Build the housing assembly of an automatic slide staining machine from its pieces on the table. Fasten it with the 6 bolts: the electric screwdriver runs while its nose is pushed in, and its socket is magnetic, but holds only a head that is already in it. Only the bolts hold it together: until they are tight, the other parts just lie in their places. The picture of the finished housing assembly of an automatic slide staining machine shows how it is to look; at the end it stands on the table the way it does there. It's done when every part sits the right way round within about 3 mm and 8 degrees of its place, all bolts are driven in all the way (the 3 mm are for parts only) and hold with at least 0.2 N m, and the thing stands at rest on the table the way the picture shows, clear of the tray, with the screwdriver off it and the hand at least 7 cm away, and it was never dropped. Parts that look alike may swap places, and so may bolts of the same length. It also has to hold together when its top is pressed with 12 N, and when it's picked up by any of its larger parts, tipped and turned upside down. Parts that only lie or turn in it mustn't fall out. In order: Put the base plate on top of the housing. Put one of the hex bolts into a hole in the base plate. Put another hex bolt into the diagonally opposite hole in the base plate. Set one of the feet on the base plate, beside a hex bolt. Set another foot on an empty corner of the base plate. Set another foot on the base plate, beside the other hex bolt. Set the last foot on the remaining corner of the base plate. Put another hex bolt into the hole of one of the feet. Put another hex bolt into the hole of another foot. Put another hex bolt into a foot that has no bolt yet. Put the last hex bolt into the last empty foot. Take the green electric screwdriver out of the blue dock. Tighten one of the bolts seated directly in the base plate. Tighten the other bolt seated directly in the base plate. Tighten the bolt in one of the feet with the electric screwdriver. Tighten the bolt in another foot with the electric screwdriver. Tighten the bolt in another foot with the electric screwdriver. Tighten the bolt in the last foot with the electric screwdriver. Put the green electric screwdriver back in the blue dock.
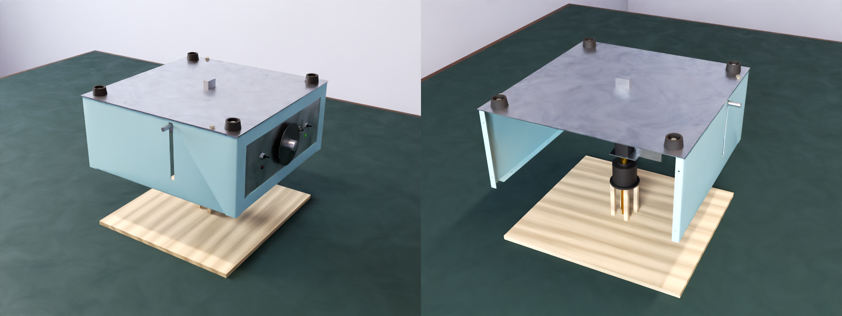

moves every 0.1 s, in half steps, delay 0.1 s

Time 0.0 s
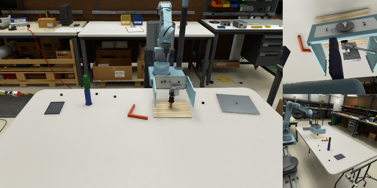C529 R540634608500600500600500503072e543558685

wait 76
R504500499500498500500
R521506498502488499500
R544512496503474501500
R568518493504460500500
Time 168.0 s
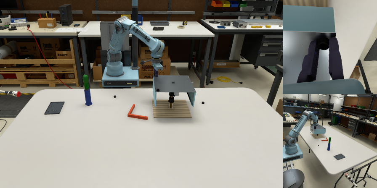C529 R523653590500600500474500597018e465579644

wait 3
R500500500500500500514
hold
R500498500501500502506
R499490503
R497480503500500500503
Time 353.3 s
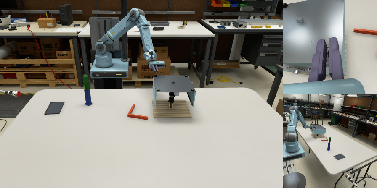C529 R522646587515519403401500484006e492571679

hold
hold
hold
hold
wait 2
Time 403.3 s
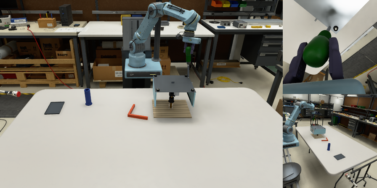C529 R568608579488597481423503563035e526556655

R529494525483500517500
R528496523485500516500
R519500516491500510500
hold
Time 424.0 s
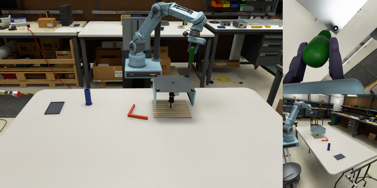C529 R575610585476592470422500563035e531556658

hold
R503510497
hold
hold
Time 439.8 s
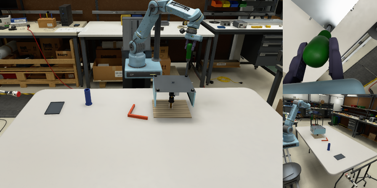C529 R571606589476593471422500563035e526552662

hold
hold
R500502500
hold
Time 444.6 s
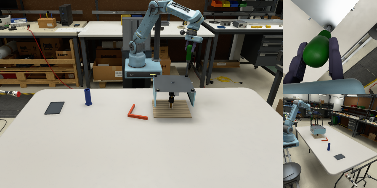C529 R571609590476593471422500563035e526552662

hold
R499510498
hold
hold
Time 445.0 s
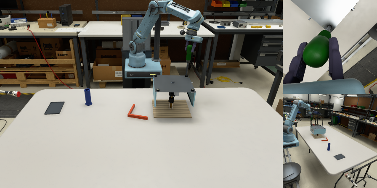C529 R571609590477593470422500562035e526552662

R502508499
hold
hold
hold
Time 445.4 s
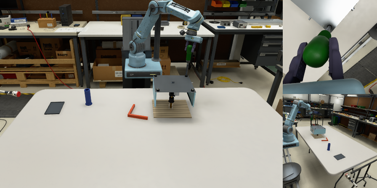C529 R571609590476593471422500563035e526552662

hold
hold
hold
hold
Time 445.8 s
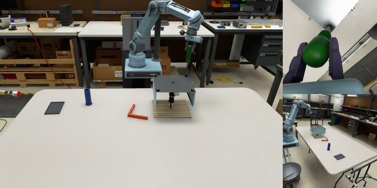C529 R571609590476593471422500563035e526552662

hold
hold
hold
hold
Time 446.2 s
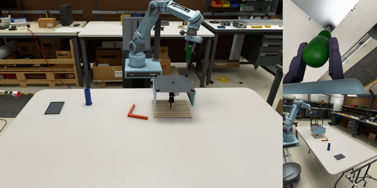C529 R571609590476593471422500563035e526552662

hold
hold
hold
hold
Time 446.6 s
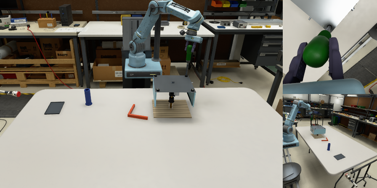C529 R571609590476593471422500563035e526552662

hold
hold
hold
hold
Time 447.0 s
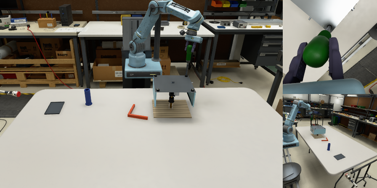C529 R571609590476593471422500563035e526552662

hold
hold
hold
hold
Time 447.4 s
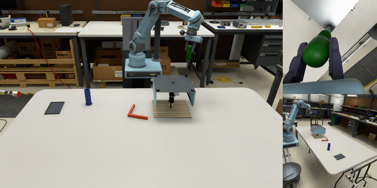C529 R571609590476593471422500563035e526552662

hold
hold
hold
hold
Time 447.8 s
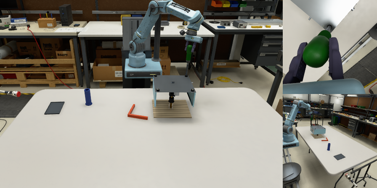C529 R571609590476593471422500563035e526552662

hold
hold
hold
R500496500
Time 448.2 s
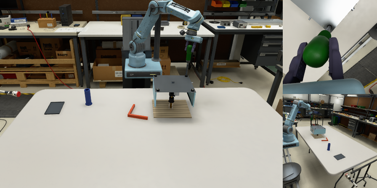C529 R571609590476593471422500563035e526552662

R501482497
R499478498
R499476498
R491480493
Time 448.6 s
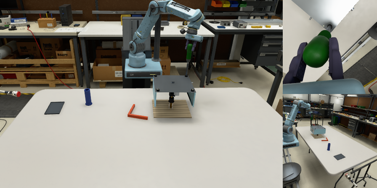C529 R571605589476593471422500563035e526552662

R482486481
R466490462
R451494446
R441498435
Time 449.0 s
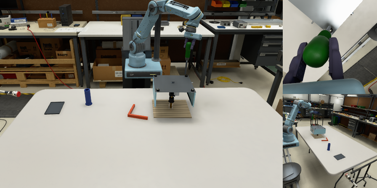C529 R566603583476593471422500563035e524553659

R434496429
R434498427
R434498427
R434498427
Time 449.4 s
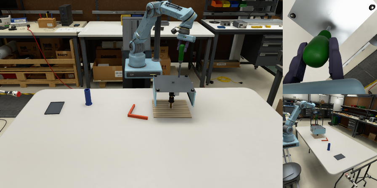C529 R551603568476593471422500563035e520556650

R434496427
R434496427
R434498427
R439500429
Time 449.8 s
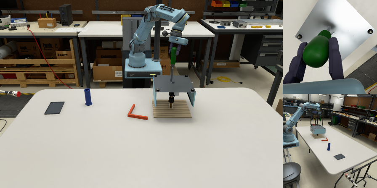C529 R537602551476593471422500563035e516564639

R445500435
R454500447
R463500460
R480498480
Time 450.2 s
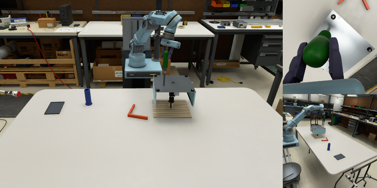C529 R525602538476593471422500563035e513576627

R493500494
hold
hold
hold
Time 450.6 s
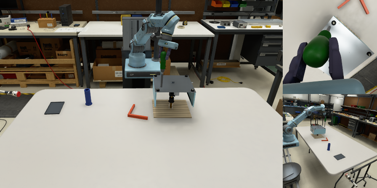C529 R524602537476593471422500563035e513577627

hold
R500498500 B500507500
B500520500
B500534500
B500545501
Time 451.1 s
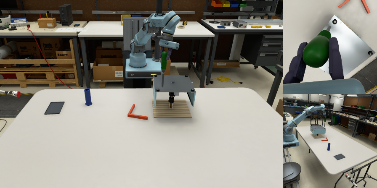C529 R529602537476593471422500563035e521577627

B500552501
B500557500
B500559500
B500556500
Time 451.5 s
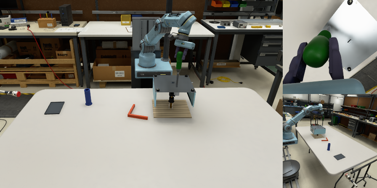C529 R553602538476593471422500563035e545577627

B500549500
B500538500
B500526500
B500513500
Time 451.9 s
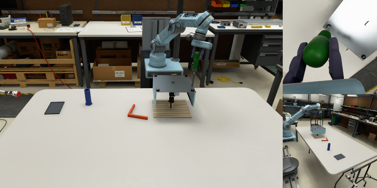C529 R573602538476593471422500563035e563577628

hold
hold
hold
hold
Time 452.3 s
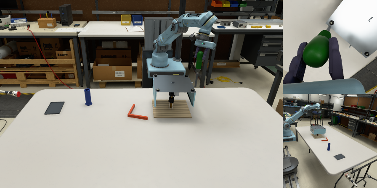C529 R574602538476593471422500563035e564577628

hold
hold
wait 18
R497500499
R492502497
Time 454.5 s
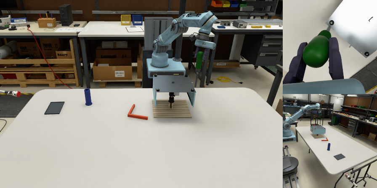C529 R574603538476593471422500563035e564577628

R487506494
R483508496
R486508497
R490506497
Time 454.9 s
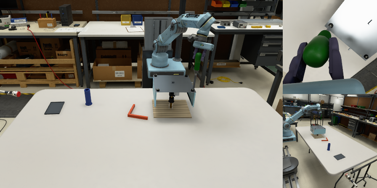C529 R571604537476593471422500563035e562577628

R496504500
R498504501
R500504500
R501504502
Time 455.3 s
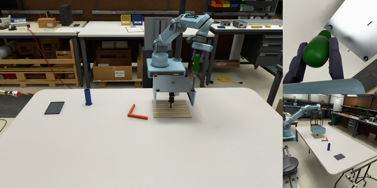C529 R571606537476593471422500563035e561576628

R501504502
R501504502
R500504500
R498502501
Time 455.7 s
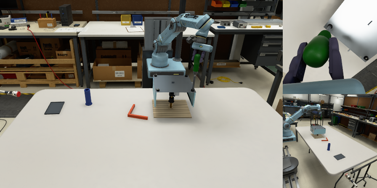C529 R571606537477593471422500563035e561575629

hold
R500502500
hold
hold
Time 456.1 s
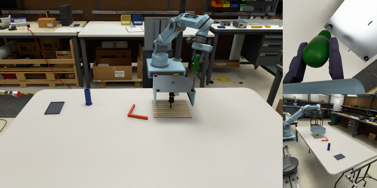C529 R571606537477593471422500563035e561575629

hold
hold
hold
hold
hold
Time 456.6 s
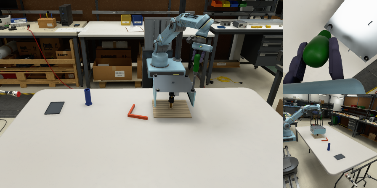C529 R571606537477593471422500563035e561575629

R498508501
R497510499
R497508499
R497508499
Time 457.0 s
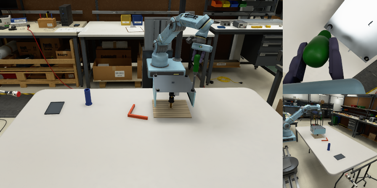C529 R571607537477593471422501563035e561574629

R497508499
hold
hold
hold
R498508501
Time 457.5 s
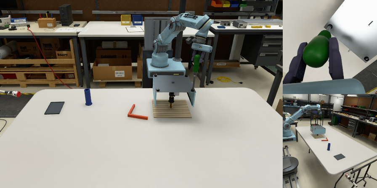C529 R571607537477593470422501563035e560574629

hold
R496506500
hold
R497508499
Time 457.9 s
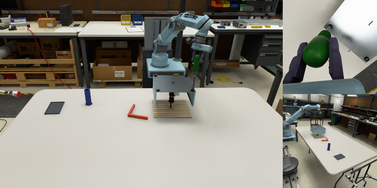C529 R570607537477593470422501563035e560574630

hold
R499508498
hold
hold
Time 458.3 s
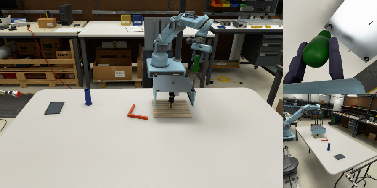C529 R571607537477593470422501563035e560574629

hold
hold
R497508499
hold
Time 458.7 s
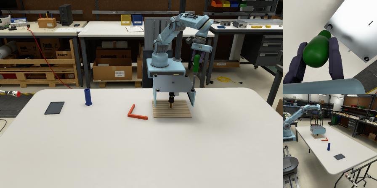C529 R571607537477593470422501563035e560574630

hold
hold
hold
hold
hold
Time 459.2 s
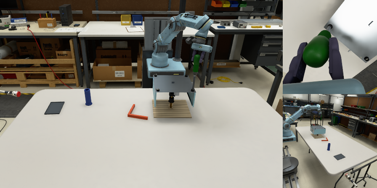C529 R571607537477593470422501563035e560574630

hold
R497506499
R499500498
R499496498
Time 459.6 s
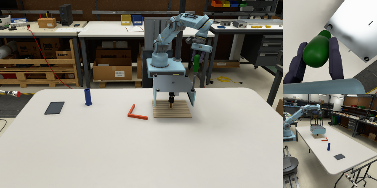C529 R571607537477593470422501563035e560574629

R495498498
R495500498
R499500496
R506498498
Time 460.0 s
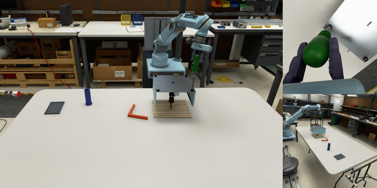C529 R570606537476593471422500563035e561576628

R506500500
R506498504
R500496506
R496496506
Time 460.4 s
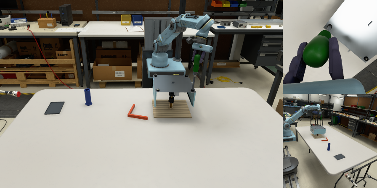C529 R571606537476593471422500563035e561575629

R494498500
R496498495
R502502493
hold
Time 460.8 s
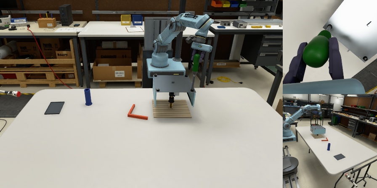C529 R570606537476593471422500563035e561575628

R505498502
R503498503
R500498504
hold
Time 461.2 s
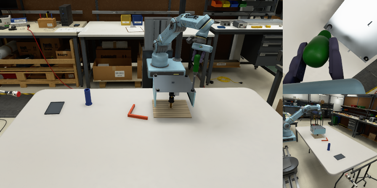C529 R571606537476593471422500563035e561575629

R497498499
hold
hold
hold
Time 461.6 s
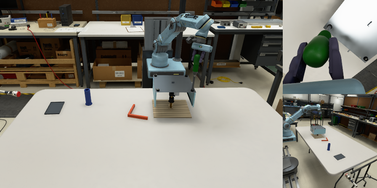C529 R570606537476593471422500563035e561575629

hold
hold
hold
hold
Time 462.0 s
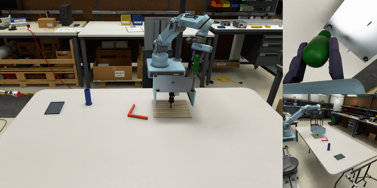C529 R570606537476593471422500563035e561575629

hold
R502500499
R502506499
R501512502
R500514500
R502512499
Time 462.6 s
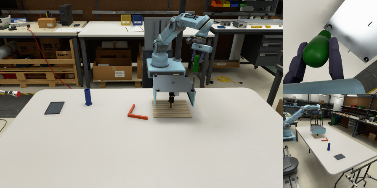C529 R570607537476592470422500563035e561574629

hold
R503510497
R503510497
hold
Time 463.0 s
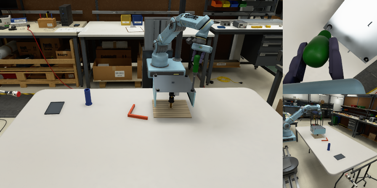C529 R570607537476592471422500563035e561575629

R503508501
hold
R501510497
hold
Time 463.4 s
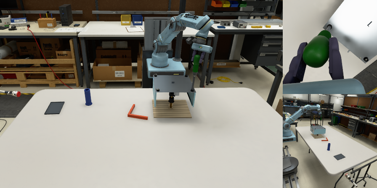C529 R571607538476592471422500563035e561574629

hold
hold
hold
hold
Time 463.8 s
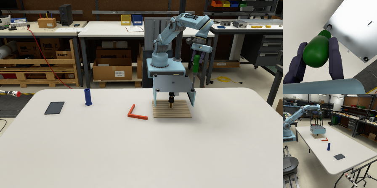C529 R570607538476593471422500563035e561574629

hold
hold
hold
hold
